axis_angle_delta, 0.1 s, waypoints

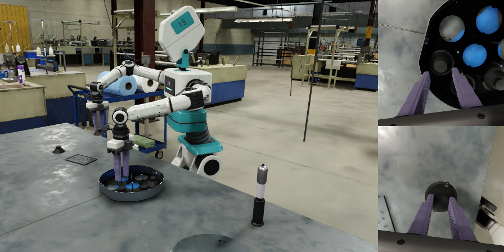R 531 -208 876, 0 0 -100, -90 -43 0, 30. L 490 472 858, 1 1 -100, -67 -74 -1, 45. Base. Camera 647 1671 1409, -34 -90 -27, -94 34 3

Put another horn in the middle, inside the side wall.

right position: 0.0 0.0 0.0; rotation: 0.71 -0.70 -0.07 0.4; gripper: 2.2
left position: 0.0 0.0 0.0
base: 0.0 0.0 0.0
